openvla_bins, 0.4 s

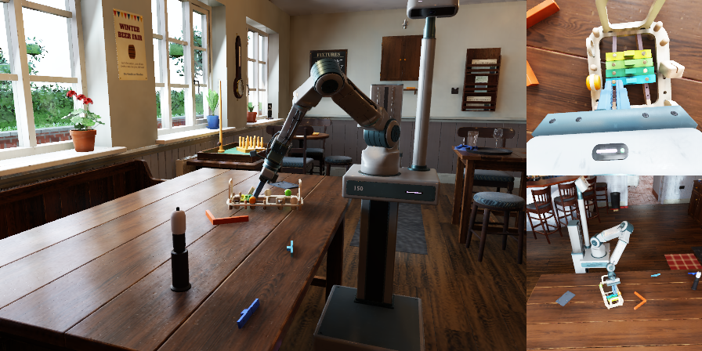R -28 76 1618, -45 87 19, 4 -20 98, 6. Base. Camera 444, 0 -98 -19

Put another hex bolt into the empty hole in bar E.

128 132 128 128 128 128 8 128 128 128
